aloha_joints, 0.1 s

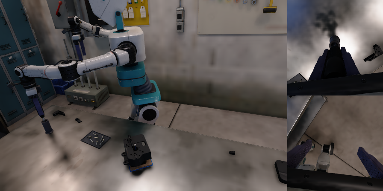R joints 98 45 -68 110 -74 114 -110, 393 -198 331, 0 0 -100, 0 -100 0, 128. L joints 89 31 -91 59 -90 88 -126, 601 258 154, 1 1 -100, 42 -91 0, 33. Torso joints 361. Base. Camera 40 1220 703, -5 -87 -48, -99 11 -9
[1.560, 0.539, -1.596, 1.037, -1.569, 1.537, -2.206, 0.25, 1.702, 0.786, -1.179, 1.921, -1.296, 1.986, -1.927, 1.00, 0.361, 0.000, 0.000, 0.000]

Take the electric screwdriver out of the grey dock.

[1.624, 0.536, -1.577, 1.028, -1.547, 1.611, -2.213, 0.00, 1.702, 0.787, -1.179, 1.923, -1.296, 1.985, -1.926, 1.00, 0.362, 0.000, 0.000, 0.000]
